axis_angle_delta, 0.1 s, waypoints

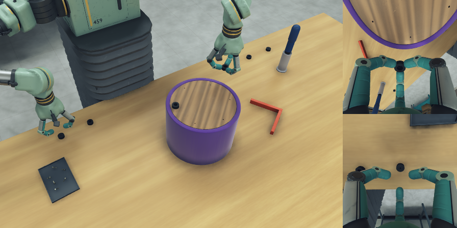R 296 -327 54, 0 0 -100, -51 -86 0, 43, tips 0 -30 133, 26 14 133, -26 15 133. L 507 255 238, 0 0 -100, -50 -87 0, 19, tips 0 18 131, 15 -8 132, -16 -8 132. Base. Camera 1130 -340 973, -56 34 -76, 51 86 0

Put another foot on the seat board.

right position: 0.0 0.0 0.0; rotation: -0.35 0.91 -0.24 0.4; gripper: 4.2; thumb: 0.0 0.0 0.0; index: 0.0 0.0 0.0; middle: 0.0 0.0 0.0
left position: 5.7 -4.4 0.8; rotation: -0.42 -0.90 -0.14 0.3; gripper: 0.5; thumb: 0.0 -0.3 -0.1; index: -0.5 0.2 -0.3; middle: 0.5 0.2 -0.2
base: 0.0 0.0 0.0
